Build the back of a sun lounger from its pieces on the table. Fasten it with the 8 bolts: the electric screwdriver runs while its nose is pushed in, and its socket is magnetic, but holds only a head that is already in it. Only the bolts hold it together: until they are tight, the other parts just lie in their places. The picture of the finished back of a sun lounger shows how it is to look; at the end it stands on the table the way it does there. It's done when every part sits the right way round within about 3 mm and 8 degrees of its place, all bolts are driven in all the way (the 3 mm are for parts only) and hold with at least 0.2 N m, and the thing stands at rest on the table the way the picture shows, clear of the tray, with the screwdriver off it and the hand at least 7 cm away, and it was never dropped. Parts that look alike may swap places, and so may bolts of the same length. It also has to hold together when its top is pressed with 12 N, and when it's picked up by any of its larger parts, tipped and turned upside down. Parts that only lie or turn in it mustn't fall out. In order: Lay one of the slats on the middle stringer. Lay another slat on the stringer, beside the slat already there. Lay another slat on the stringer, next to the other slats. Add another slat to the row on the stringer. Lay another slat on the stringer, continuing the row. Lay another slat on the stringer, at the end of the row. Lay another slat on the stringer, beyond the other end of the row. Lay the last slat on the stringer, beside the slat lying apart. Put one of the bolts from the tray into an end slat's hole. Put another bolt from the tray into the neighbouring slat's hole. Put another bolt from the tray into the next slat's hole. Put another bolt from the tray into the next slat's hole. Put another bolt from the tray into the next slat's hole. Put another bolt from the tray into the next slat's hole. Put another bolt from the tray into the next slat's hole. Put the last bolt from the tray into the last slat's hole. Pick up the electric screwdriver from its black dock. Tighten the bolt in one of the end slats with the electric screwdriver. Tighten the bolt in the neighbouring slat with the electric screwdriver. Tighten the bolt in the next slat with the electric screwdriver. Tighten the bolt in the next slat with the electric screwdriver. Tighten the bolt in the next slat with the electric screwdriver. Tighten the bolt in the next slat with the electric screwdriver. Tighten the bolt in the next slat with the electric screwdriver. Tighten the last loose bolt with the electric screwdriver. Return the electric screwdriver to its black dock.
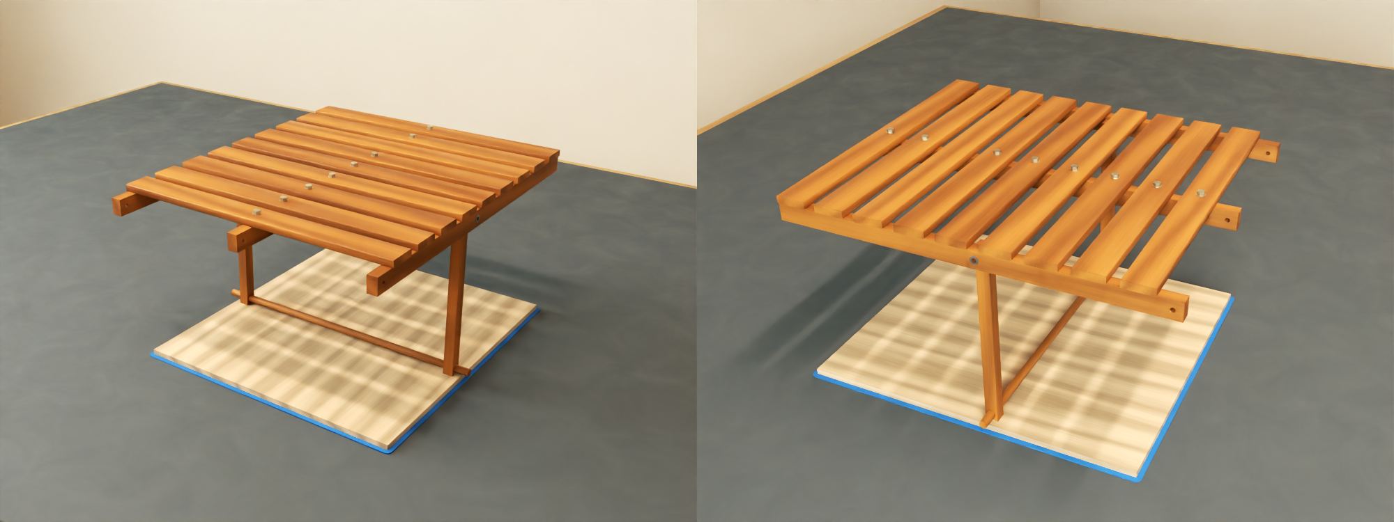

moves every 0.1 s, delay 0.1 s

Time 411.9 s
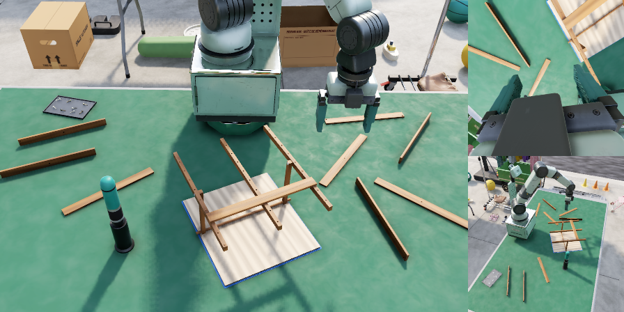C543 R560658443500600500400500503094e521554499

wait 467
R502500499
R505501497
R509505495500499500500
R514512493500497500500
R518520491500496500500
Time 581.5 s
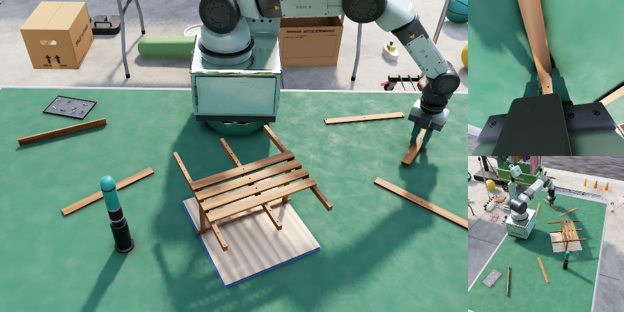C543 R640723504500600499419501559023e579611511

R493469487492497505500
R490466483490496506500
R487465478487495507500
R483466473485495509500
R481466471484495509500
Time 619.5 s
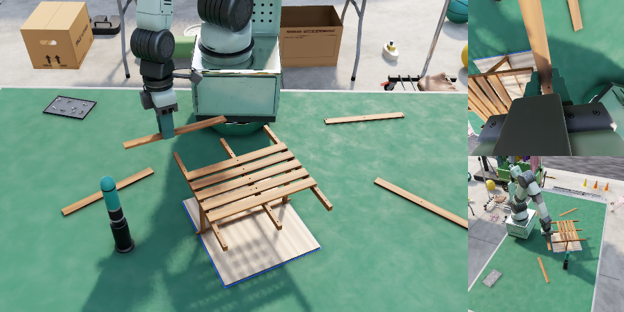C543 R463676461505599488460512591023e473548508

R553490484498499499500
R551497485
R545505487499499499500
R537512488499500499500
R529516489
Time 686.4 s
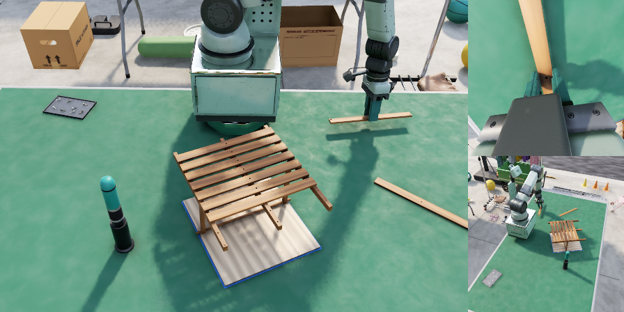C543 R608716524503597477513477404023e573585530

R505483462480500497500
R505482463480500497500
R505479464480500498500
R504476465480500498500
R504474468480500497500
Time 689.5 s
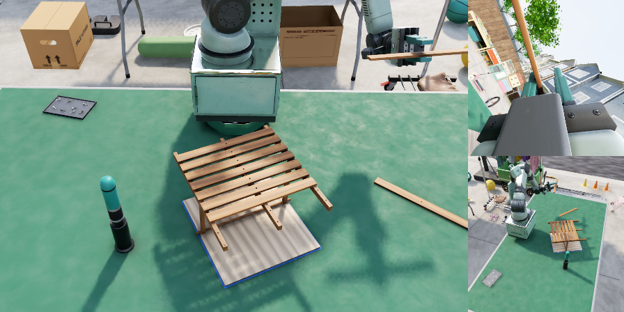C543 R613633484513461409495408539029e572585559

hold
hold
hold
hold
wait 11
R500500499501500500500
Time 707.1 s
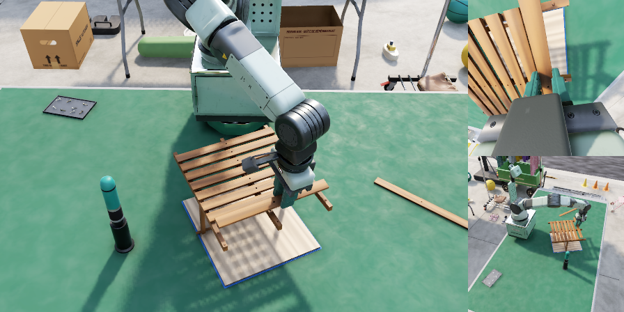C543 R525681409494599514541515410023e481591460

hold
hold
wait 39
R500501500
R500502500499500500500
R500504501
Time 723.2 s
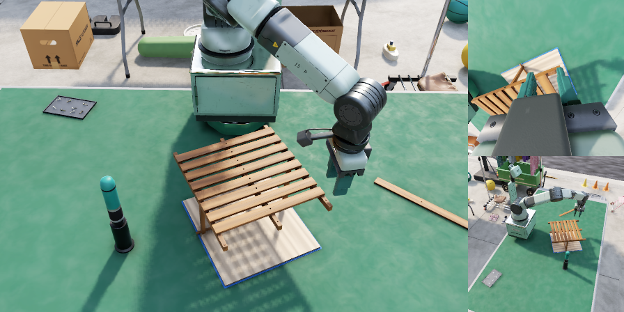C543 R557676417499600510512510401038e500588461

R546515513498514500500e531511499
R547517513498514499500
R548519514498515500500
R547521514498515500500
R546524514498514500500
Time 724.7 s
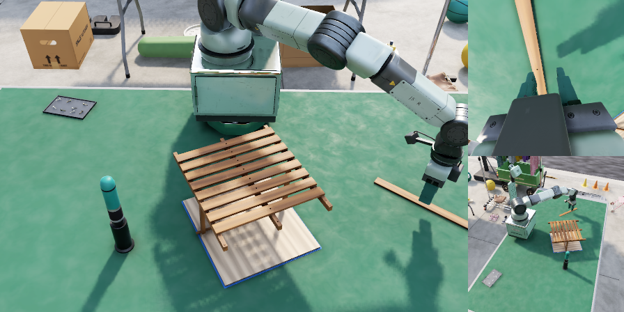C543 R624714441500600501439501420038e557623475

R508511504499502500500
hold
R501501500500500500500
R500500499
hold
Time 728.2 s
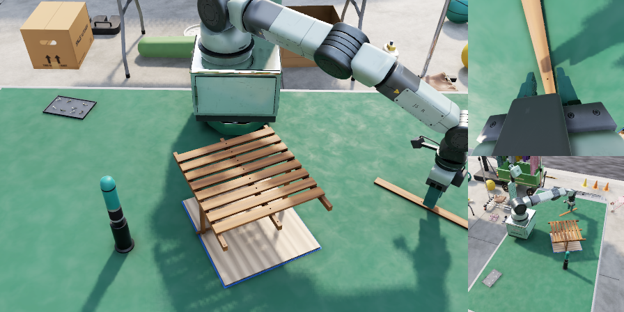C543 R628720443500600500436500423038e562631479

R500510501500499500500
R500509500
R501507500
R500506500
R500505501
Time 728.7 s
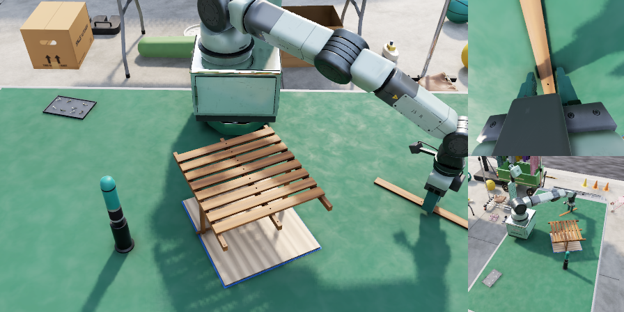C543 R629724443500600500437500422038e562635480

R500503500
R501502500
hold
R500500500
R500500500500500500462
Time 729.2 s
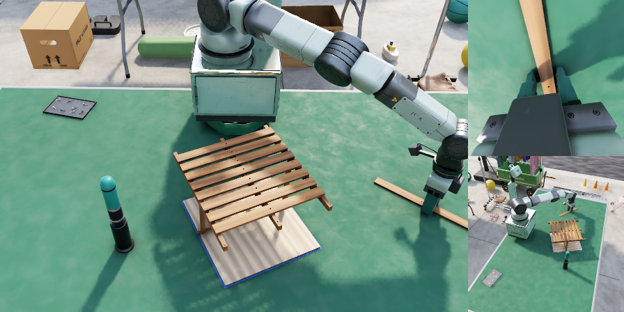C543 R629725443500600500437500422038e563636480

hold
R500500500
hold
hold
hold
hold
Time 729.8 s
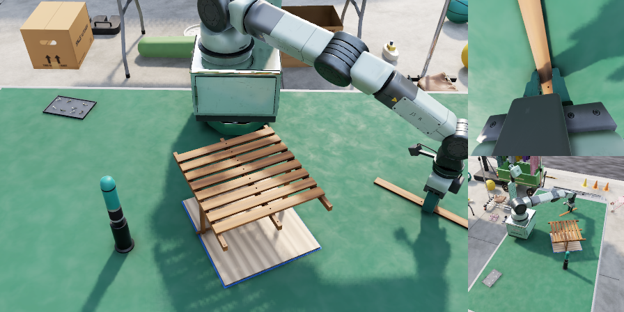C543 R629725443500600500437500422023e562636480

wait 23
R500497500
R499494499
R498486498498500500500
R496478496495501501500
R494469494492501503500e495464496
R490462492489501504500
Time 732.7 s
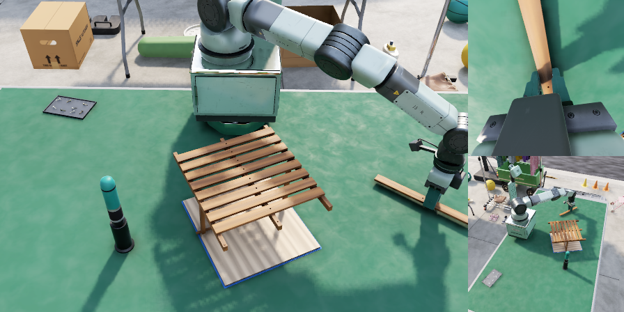C543 R628720442500600496437497423023e561629479

R487459489486502505500
R486460487484502505500
R485460486482502506500
R483460485482503506500
R482458485482504506500
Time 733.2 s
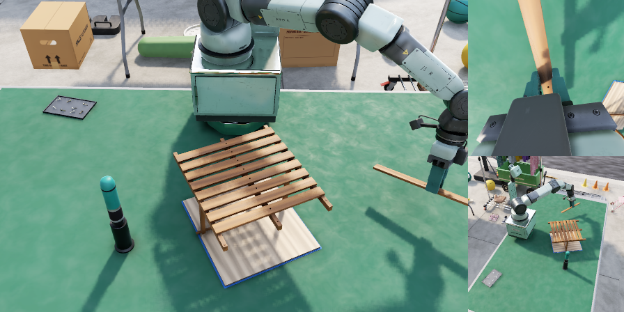C543 R621700436492595471436473428023e560606482

R481459484483504506500
R482459485483505506500
R482460485483505506500e501479516
R482460485482506506500
R481463485483506506500
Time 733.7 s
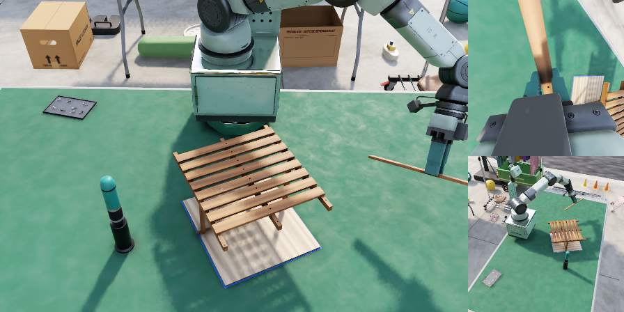C543 R611676427478578442435444449023e560589493

R481464488483506506500
R479463488483507506500
R479462488484507506500
R478461486484507506500
R479464487486507505500
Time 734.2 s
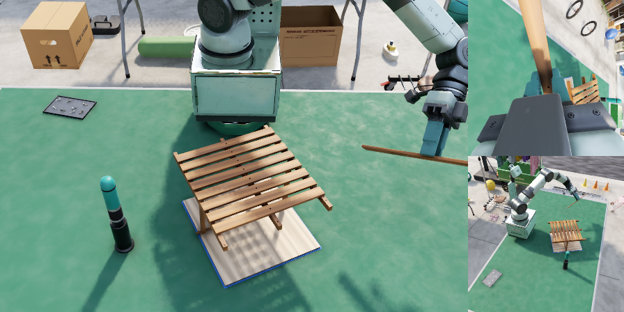C543 R600656420463555425437426476023e561583500

R482469490489506504500
R486476493492504502500
R490485496495502501500
R495493498498501501500
hold
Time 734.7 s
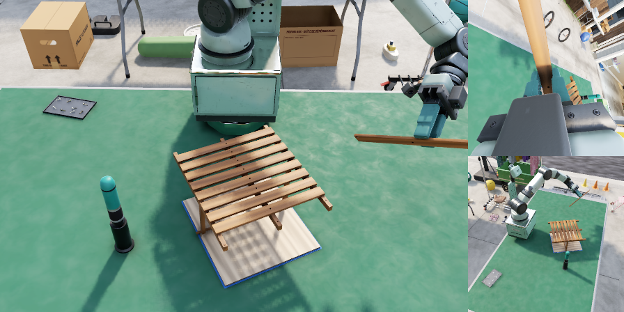C543 R593644416455542421439421493023e560580502

hold
hold
hold
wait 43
R498501499
R495502497500501498500
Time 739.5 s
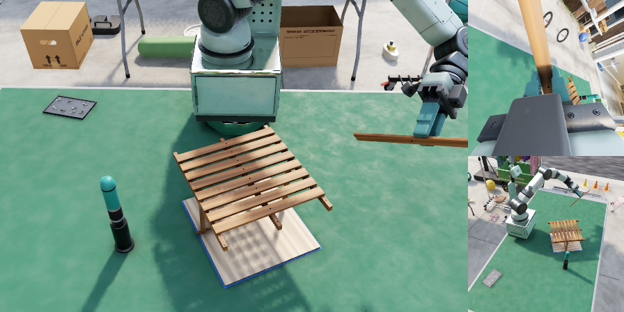C543 R592644416455541421440421493023e560580502

R490504494501502496500
R484505492502503493500e488493490
R479507490503505489500
R478508489503507486500
R478509490503509484500
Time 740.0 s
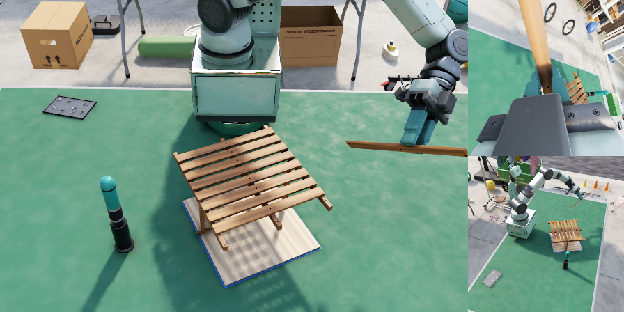C543 R585646412456549425430429495023e555577499

R477510490504509484500
R476509490504510484500
R475508489504511484500
R476508491505511485500
R476508492505511486500
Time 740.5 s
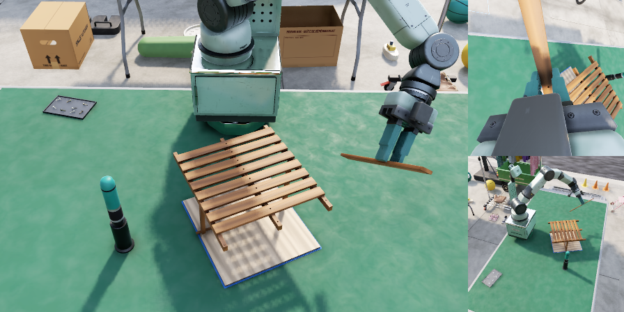C543 R572651406461568438411455507023e544572492

R476509492505512486500
R477509493504512486500
R476509493505513487500
R475510494505513487500
R474511493505514487500
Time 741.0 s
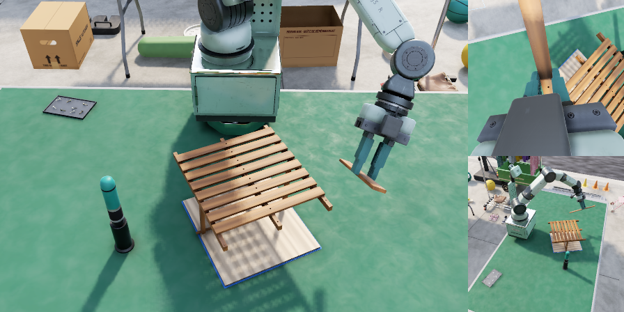C543 R559656402466582453406476525023e534570486

R475511494506514488500
R476510493506515489500
R478509494506514490500
R476510494506515490500
R475511495507515490500
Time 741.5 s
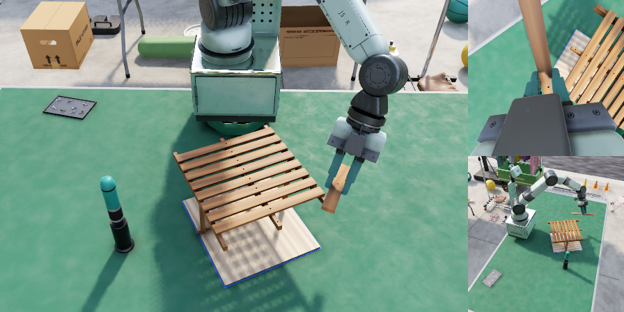C543 R548661399473591468411489545023e526571480

R475511496507516491500
R476512496507516492500
R476512496507516492500
R477512497507515493500
R476512498508516494500
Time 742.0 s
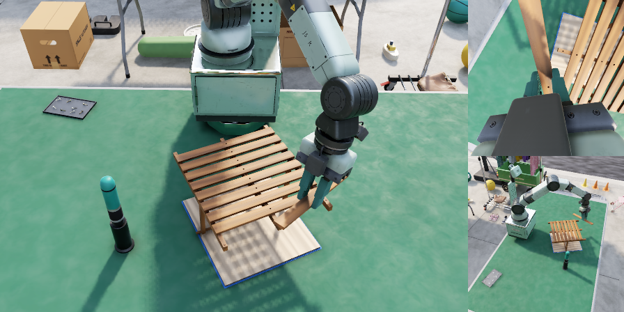C543 R535667397481597487427495568023e516575472

R476513499508516494500
R476515500508516495500
R477517500508516495500
R479517499508515496500
R481518498507513497500
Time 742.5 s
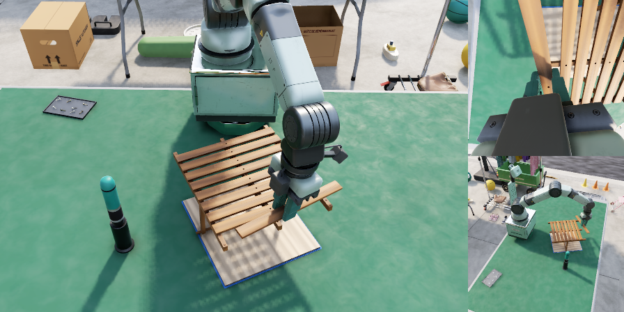C543 R522675396490599506449490585023e508582465

R486515499505509498500e488516489
R490513500503506499500
R494508500
hold
R500500500500500500500
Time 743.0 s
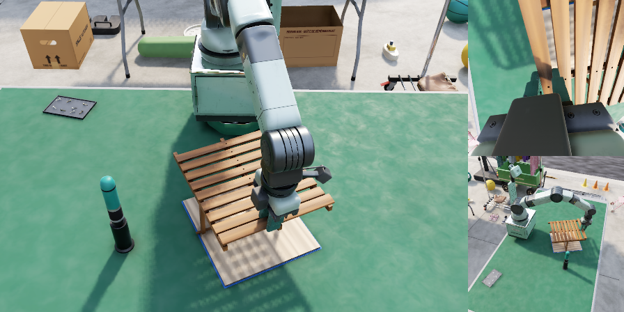C543 R516682396493599514459485590023e503590460

hold
hold
R500500500
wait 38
R500501500
R500502500499500499500
R500504501
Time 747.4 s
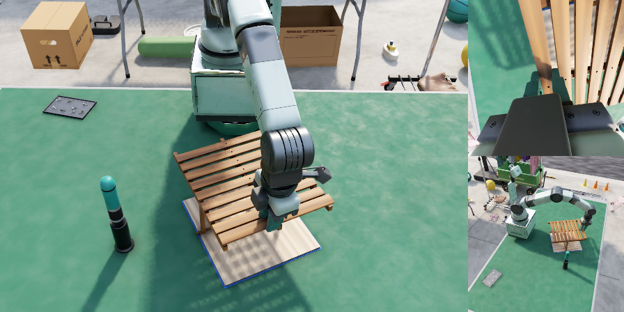C543 R517682396494599514459485590023e503590460

R500504501
R501505500
R501504500
hold
R500501500499500500515
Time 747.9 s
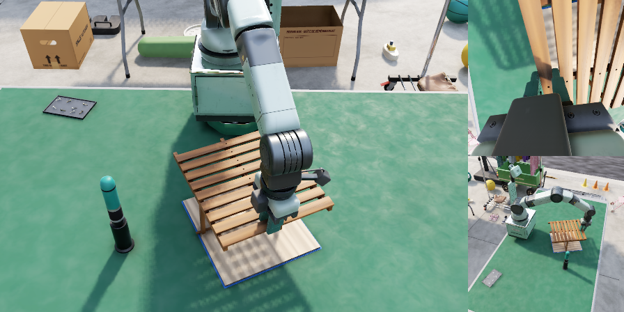C543 R517684396494599513459486590023e503590460

R500500500499500500507
hold
hold
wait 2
R500500501
R500500502
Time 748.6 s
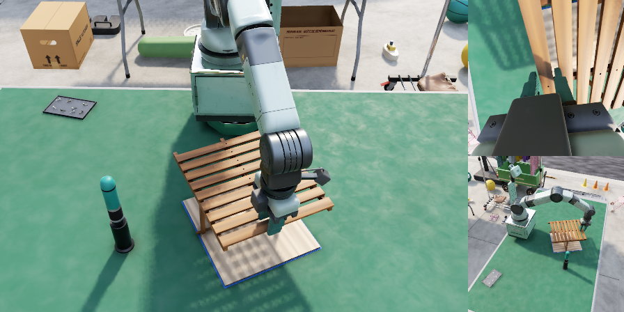C543 R517684396494599512459487590030e503589460

hold
R499500502
R499500502
R499500502
R499500501
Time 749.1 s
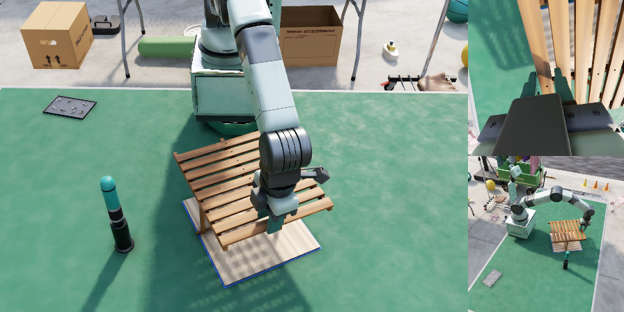C543 R517684397494599512459487590030e502588461

R499500501
hold
R500501499
R501501498
hold
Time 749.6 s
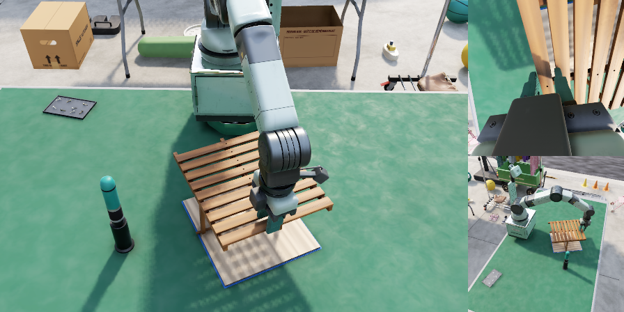C543 R516684397494599512459487590030e502589460

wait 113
R499499500
R498495501
R495491502
R488488504
R478487507500501500500
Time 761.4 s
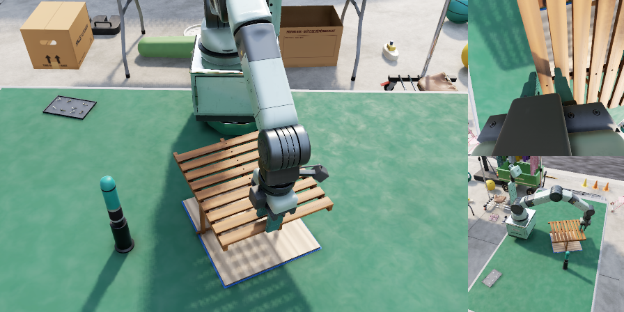C543 R516682398494599512459487590030e502587461

R465486511500502500500
R457487514500502500481
R452489515500503500500
R450491516499503500500
R450493517499503499500e471484515
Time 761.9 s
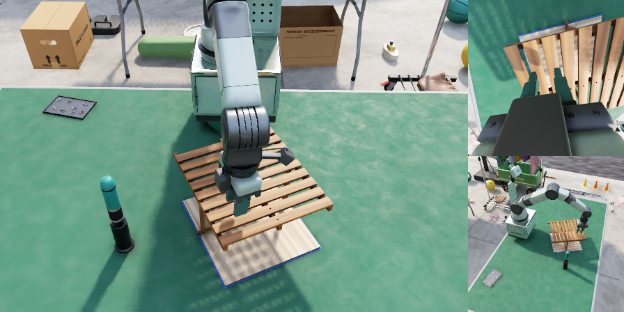C543 R495675404495599512463487592015e490575468

R450494519499504499500
R451494521500504500500
R452494523499504500500
R453495524499504500500
R453495525499504500500
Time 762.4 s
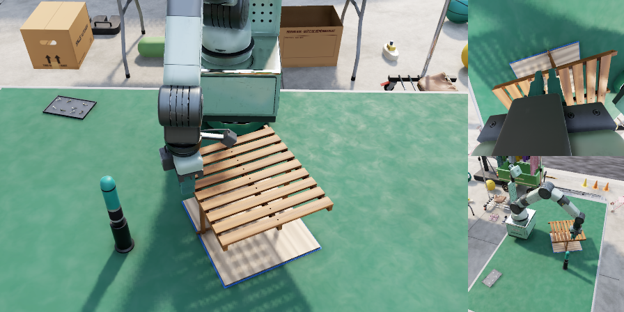C543 R469672415497599510469490594011e477568477

R454495527500504500500
R454496529500504500500
R454496530499504500500
R453497531499504500500
R456498532499503500500e478493521
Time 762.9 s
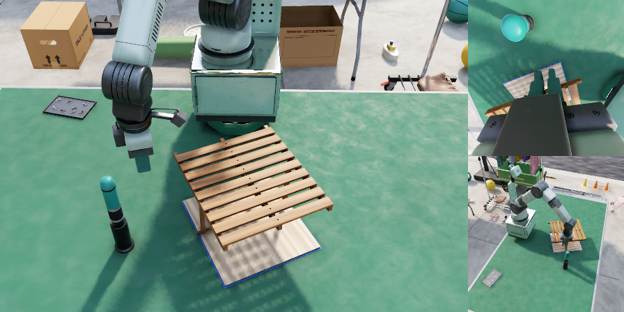C543 R444670429498600508476491597011e467562487

R458498534499503500500
R460497536499504500500
R459496539499504500500
R462496539499504500500
R462496540499504500500
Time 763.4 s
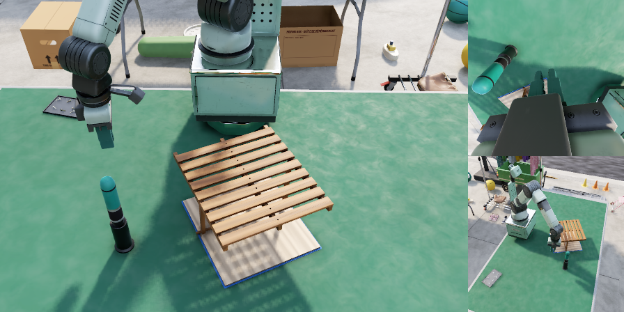C543 R424669446498600507481493598011e459559496

R464497540499504500500
R463497542500504500500
R463498543500504499500
R464499544499504500500
R467499546499504500500
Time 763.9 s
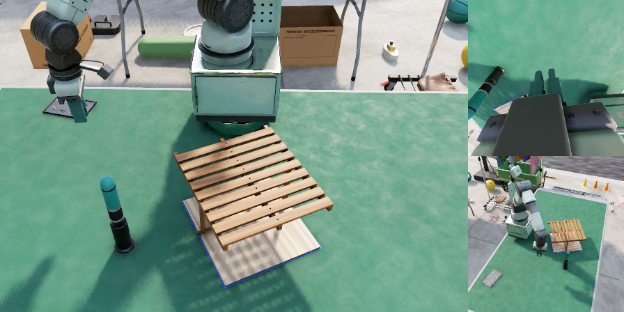C543 R402667470499600505489495599011e450557509

R471499545499503500500
R470499546499504500500
R471500545499504500500
R474499546499504500500
R476499549500504500500e489501524
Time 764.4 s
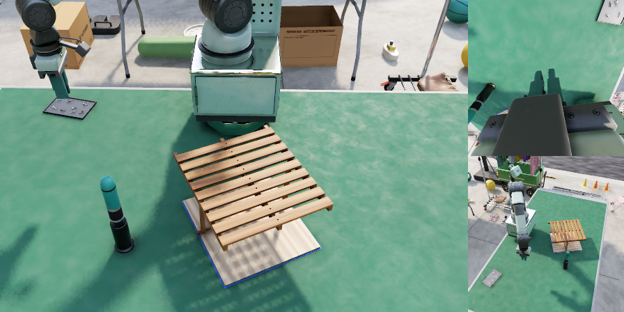C543 R387667494500600503496497600011e444557520

R477500549500504500500
R478502551499503500500
R480503553499504501500
R482504554499504501500
R483504551499504500500
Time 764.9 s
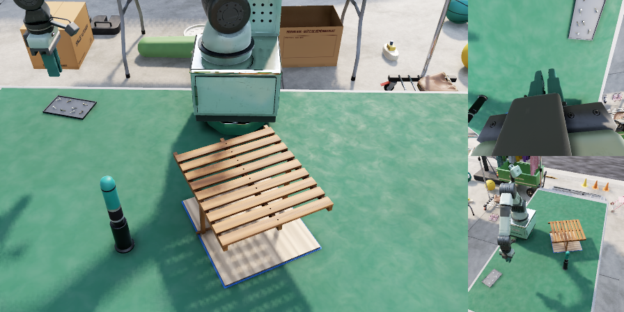C543 R375667521500600502503498600011e438559532

R483507552499504500500
R484511551499503500500
R486514547500502500500
R489515538500502500500
R492514528
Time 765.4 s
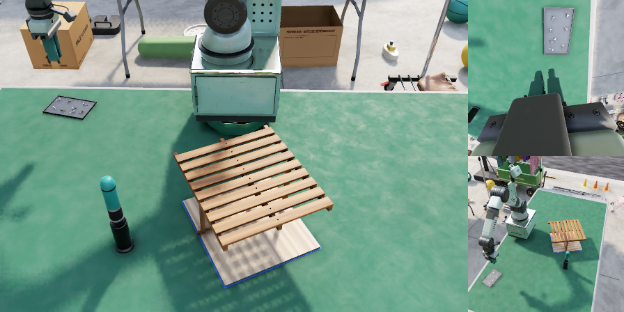C543 R368672544500600500508500600011e432563542

R494512520
R496509511
R498504505
R500501501
hold
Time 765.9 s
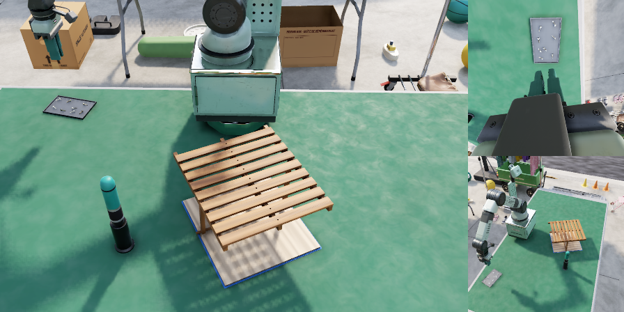C543 R365677554500600500509500600011e428567547

hold
hold
R500500500500501500500
hold
hold
hold
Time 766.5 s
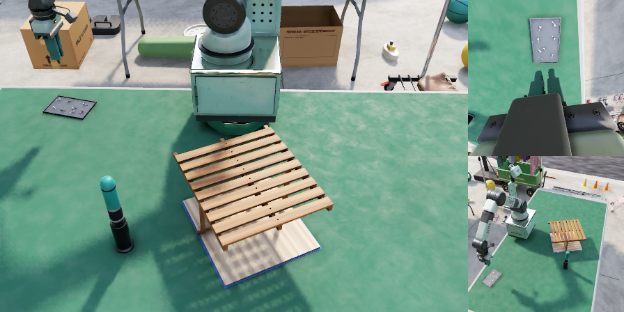C543 R365677554500600500510500600011e428567547

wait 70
R498501501500500501500
R496502502500500503500
R493506504501500507500
R490510506501500511500
R489517507501499514500
R488523508502499517500
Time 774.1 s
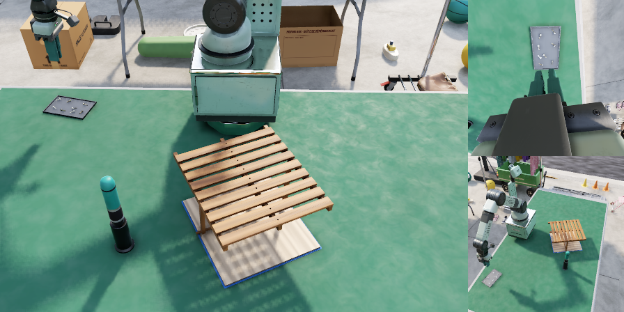C543 R362679555491600501510500600011e428567547

R488526507502498518500
R489528507501497518500
R489526507501495518500
R489526507501493518500
R490526508501492518500
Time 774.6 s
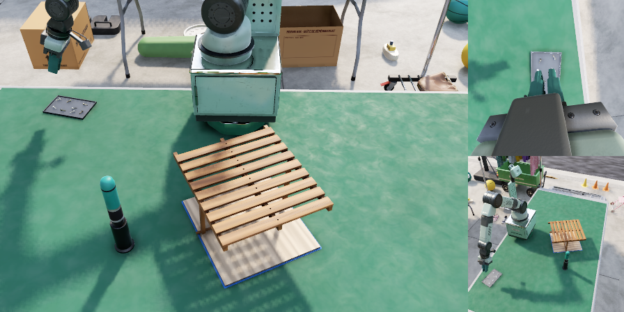C543 R356693559461592502505500600011e425572554

R491526508500492518500e490527536
R492525506499492518500
R492525504498492517500
R493523504498493515500
R494522504498494513500
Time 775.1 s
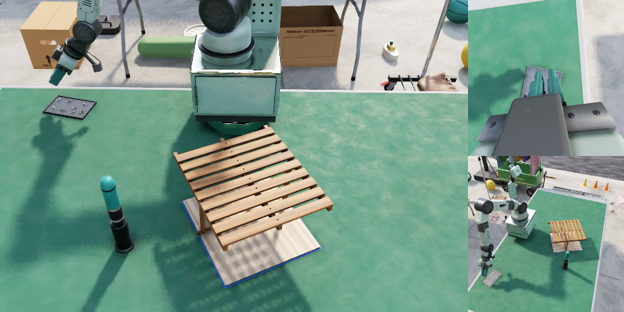C543 R351706562434575494491500600011e420586572

R496518503499495510500
R498513502499497506500
R499507501
R500502500500500501500
hold
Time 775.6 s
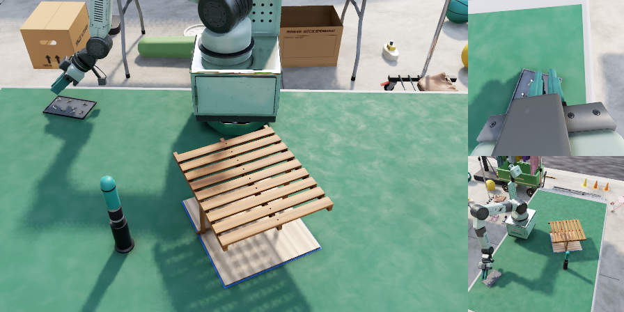C543 R349714564424564487484500599011e418599581

hold
hold
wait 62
R499502501500498500500
R499505501500496500500
R499508501500492500500
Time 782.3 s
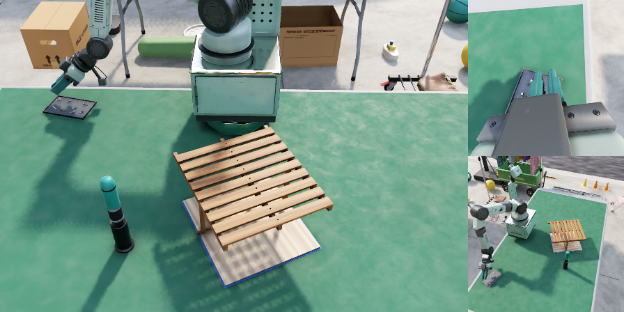C543 R349715564425564486482500598011e418600581

R498511501500489500500
R499513501500489500500
R500511500500491500500e507517519
R500508500500495500500
R500506501500498500500
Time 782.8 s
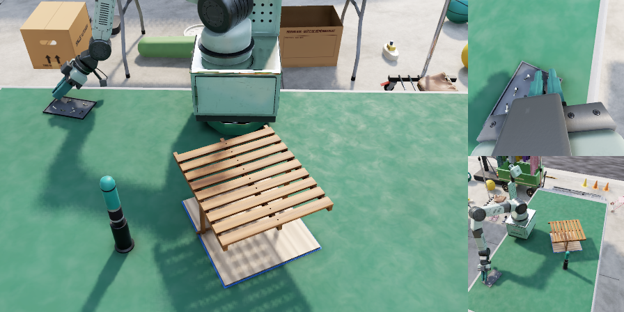C543 R349720564428564474466500594011e420607590

R499504500
R500504501
hold
hold
R500500499500500500489
